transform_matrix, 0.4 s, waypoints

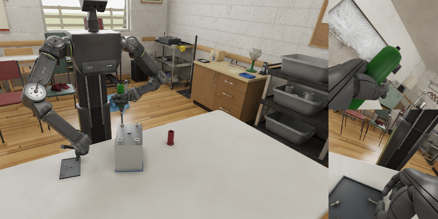R 335 -222 23, -10 -21 -97, -90 43 0, 4, tips 15 27 90, 15 51 92, 5 37 62, -8 34 56, -18 32 50. L 361 -20 353, 7 -99 10, -97 -9 -23, 0, tips 14 -45 102, 17 -65 105, 4 -39 105, -10 -50 102, -23 -51 91. Base. Camera 1340 -369 791, -74 51 -44, 54 84 5
right matrix: -0.418 -0.902 -0.105 0.335 -0.876 0.431 -0.215 -0.222 0.239 0.002 -0.971 0.023; gripper: 0.004; thumb: 0.015 0.027 0.090; index: 0.015 0.051 0.092; middle: 0.005 0.037 0.062; ring: -0.008 0.034 0.056; little: -0.018 0.032 0.050
left matrix: -0.239 -0.968 0.073 0.361 0.078 -0.094 -0.992 -0.020 0.968 -0.232 0.098 0.353; gripper: 0.000; thumb: 0.014 -0.045 0.102; index: 0.017 -0.065 0.105; middle: 0.004 -0.039 0.105; ring: -0.010 -0.050 0.102; little: -0.023 -0.051 0.091
base: 0.000 0.000 0.000

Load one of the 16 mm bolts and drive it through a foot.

right matrix: -0.418 -0.902 -0.105 0.336 -0.876 0.431 -0.215 -0.222 0.239 0.002 -0.971 0.023; little: -0.017 0.032 0.050
left matrix: -0.236 -0.969 0.072 0.361 0.079 -0.093 -0.992 -0.020 0.969 -0.228 0.099 0.356; thumb: 0.013 -0.070 0.088; index: 0.017 -0.057 0.105; middle: 0.005 -0.026 0.098; little: -0.023 -0.050 0.091
base: 0.000 -0.001 0.000
